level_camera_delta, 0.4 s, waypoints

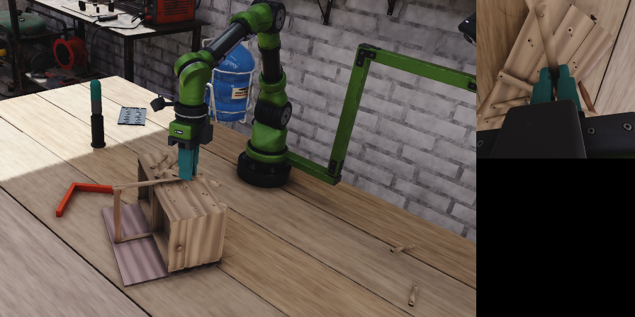R -52 492 798, 2 100 -9, -38 -8 -92, 11. Camera 708, 6 49 87, 99 -12 0

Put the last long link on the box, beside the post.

R498525497509496502496
